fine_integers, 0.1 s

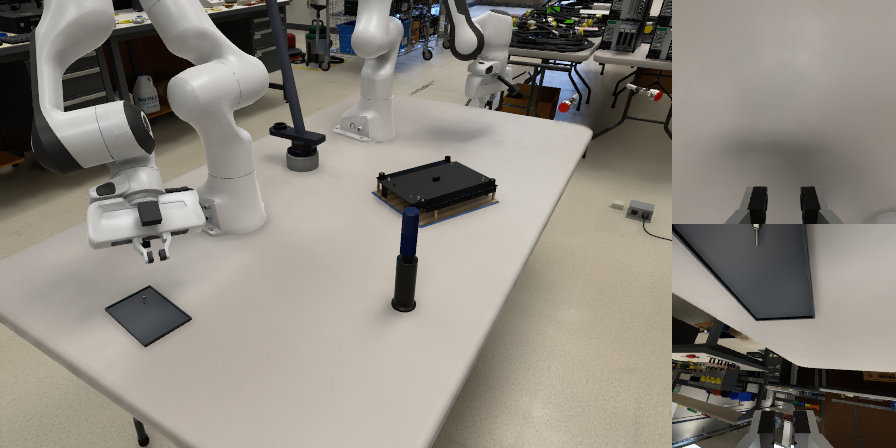R 183 -687 889, 65 -40 -64, 43 90 -12, 13. L 401 501 891, 0 1 -100, -34 -94 -1, 24. Camera 842 -1113 1375, -47 72 -51, 84 54 -1
18273,-68711,88851,4423,22538,-3738,1290,40087,50073,89112,-30884,5424,-23,2448

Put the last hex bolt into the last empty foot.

14297,-69229,85353,5803,22025,-3391,1290,40070,50102,89142,-30880,5415,-43,2448
